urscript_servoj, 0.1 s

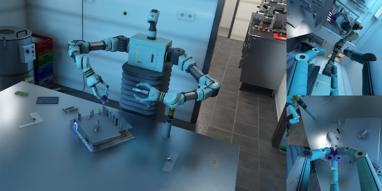R joints 89 42 -88 91 -85 74 -98, 545 -100 214, 1 61 -79, 52 -68 -52, 24, tips 0 -20 144, 16 10 143, -17 11 143. L joints 68 57 -85 107 -16 46 -57, 449 76 267, 0 -100 0, 87 0 50, 56, tips 0 36 146, 31 -18 147, -31 -18 147. Torso joints 340. Base. Camera 1908 573 1025, -85 -26 -46, -35 93 11
servoj([1.5508, 0.7252, -1.5422, 1.5850, -1.4883, 1.2859, -1.7184]) # right
rq_move(213) # right
set_thumb([0.000, -0.020, 0.144]) # right
set_index([0.016, 0.010, 0.143]) # right
set_middle([-0.017, 0.011, 0.143]) # right
servoj([1.1860, 0.9929, -1.4823, 1.8689, -0.2843, 0.8090, -0.9871]) # left
rq_move(155) # left
set_thumb([0.000, 0.036, 0.146]) # left
set_index([0.031, -0.018, 0.147]) # left
set_middle([-0.031, -0.018, 0.147]) # left
set_torso([0.340])
set_base([0.000, 0.000, 0.0000])

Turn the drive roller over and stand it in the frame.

servoj([1.6702, 0.6030, -1.6928, 1.4479, -1.6208, 1.4602, -1.9347]) # right
rq_move(240) # right
set_thumb([-0.001, -0.017, 0.143]) # right
set_index([0.002, 0.009, 0.137]) # right
set_middle([0.000, 0.005, 0.134]) # right
set_index([0.031, -0.018, 0.146]) # left
